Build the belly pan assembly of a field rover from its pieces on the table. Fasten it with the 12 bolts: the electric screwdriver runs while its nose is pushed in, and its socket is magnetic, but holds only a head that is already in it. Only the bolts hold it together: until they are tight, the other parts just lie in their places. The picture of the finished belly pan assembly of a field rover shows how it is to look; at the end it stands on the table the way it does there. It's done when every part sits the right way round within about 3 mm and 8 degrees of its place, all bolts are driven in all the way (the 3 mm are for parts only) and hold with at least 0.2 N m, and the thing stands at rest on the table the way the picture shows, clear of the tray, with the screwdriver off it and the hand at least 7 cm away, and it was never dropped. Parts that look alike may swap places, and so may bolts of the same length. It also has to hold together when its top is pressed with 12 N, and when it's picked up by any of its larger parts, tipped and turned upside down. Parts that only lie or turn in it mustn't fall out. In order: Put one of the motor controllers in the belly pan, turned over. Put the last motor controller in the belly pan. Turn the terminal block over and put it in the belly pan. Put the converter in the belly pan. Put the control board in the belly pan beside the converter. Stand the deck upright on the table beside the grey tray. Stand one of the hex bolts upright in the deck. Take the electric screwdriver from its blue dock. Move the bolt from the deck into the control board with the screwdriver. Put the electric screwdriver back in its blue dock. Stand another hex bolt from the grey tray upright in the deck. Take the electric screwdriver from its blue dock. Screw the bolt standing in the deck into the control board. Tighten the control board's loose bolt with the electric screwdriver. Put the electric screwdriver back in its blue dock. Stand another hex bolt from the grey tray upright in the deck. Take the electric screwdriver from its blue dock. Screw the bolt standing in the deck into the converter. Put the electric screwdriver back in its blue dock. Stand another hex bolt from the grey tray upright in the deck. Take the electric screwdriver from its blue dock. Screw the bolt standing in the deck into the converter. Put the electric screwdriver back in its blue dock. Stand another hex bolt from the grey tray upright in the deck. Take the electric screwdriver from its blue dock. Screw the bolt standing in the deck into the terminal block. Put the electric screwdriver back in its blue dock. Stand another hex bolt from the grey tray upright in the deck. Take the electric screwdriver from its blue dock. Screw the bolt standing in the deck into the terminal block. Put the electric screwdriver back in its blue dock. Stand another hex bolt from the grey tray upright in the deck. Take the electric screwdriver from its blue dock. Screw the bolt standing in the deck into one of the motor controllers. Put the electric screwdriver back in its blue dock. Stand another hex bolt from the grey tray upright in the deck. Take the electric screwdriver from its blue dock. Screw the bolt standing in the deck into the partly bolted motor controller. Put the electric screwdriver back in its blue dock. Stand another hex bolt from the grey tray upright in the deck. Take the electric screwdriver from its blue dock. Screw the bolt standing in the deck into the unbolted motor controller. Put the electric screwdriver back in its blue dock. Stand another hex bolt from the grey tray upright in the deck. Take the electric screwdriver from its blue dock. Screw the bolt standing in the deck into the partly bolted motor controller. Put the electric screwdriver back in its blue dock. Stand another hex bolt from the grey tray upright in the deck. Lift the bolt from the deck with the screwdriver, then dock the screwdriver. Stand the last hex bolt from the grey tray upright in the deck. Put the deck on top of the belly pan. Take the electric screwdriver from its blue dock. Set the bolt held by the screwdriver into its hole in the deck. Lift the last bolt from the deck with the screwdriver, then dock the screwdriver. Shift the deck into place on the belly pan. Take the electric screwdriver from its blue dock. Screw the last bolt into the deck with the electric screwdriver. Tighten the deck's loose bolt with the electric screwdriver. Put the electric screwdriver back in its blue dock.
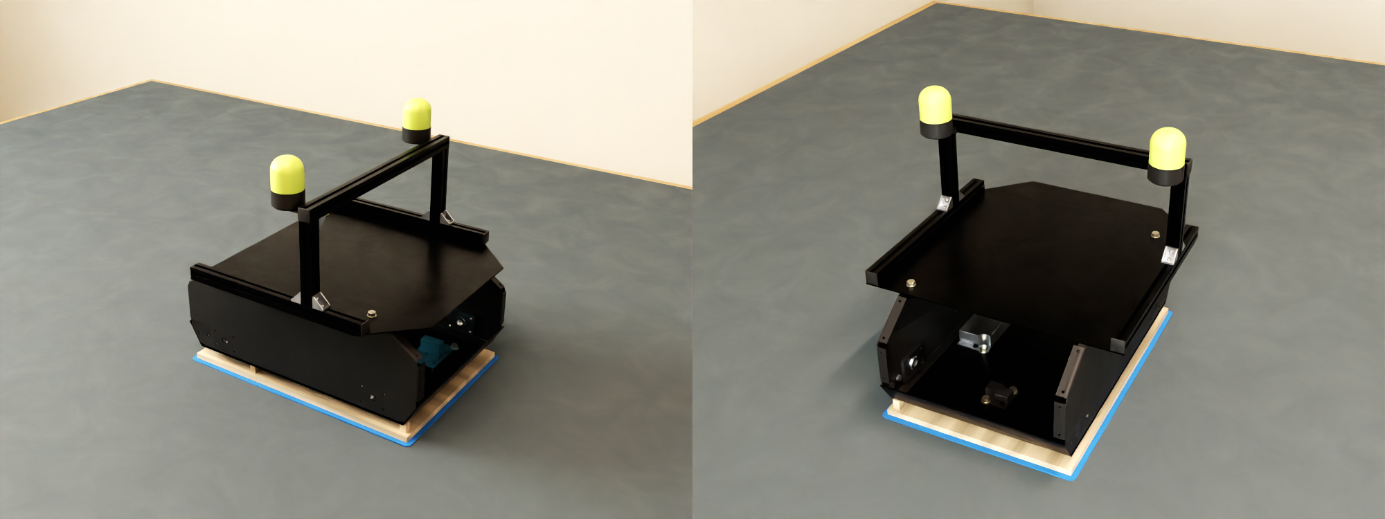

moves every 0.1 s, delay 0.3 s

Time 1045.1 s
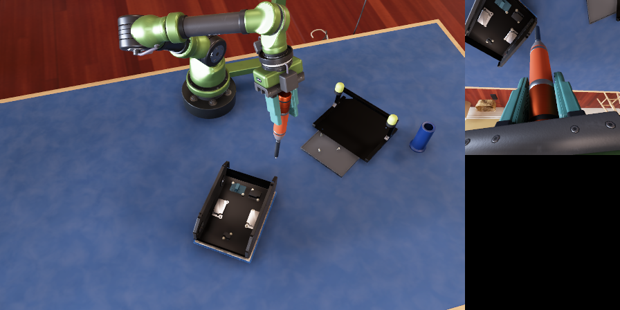C555 R527694409518594470586500552034e446665447

R460507472500514500500e486524491
R462511474500514500500e486520496
R464515476500513500500e486520498
R468520481500511501500e486521498
R479527487500507501500e487526495
